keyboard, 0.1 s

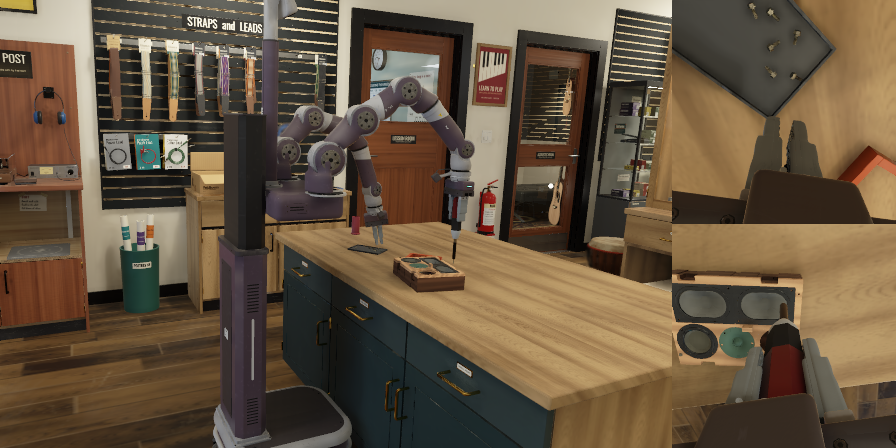R 413 306 1760, 0 100 0, 45 1 -89, 32. L 196 495 2197, 18 98 7, 98 -18 2, 9. Base. Camera 554, 1 19 98, 100 -3 0

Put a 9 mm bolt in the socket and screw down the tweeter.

R> d4 f4 s6 e1 x32 L> a1 f3 w8 k3 q6 l1 z10
